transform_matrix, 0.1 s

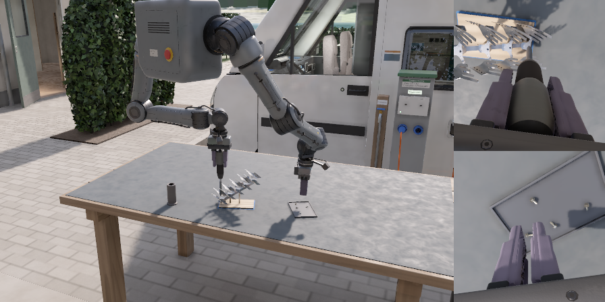R 452 -238 70, -5 0 -100, -84 -53 4, 11. L 206 31 193, 0 0 -100, -61 79 0, 37. Base. Camera -932 -1284 820, 63 71 -31, 74 -67 -1
right matrix: 0.533 -0.845 -0.049 0.452 -0.846 -0.533 -0.003 -0.238 -0.024 0.043 -0.999 0.070; gripper: 0.011
left matrix: -0.790 -0.613 -0.001 0.206 -0.613 0.790 -0.001 0.031 0.002 0.000 -1.000 0.193; gripper: 0.037
base: 0.000 0.000 0.000

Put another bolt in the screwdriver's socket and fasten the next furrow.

right matrix: 0.761 -0.648 -0.026 0.446 -0.649 -0.761 -0.002 -0.244 -0.018 0.018 -1.000 0.060
left matrix: -0.791 -0.612 0.002 0.206 -0.612 0.791 -0.002 0.032 -0.001 -0.003 -1.000 0.188; gripper: 0.000
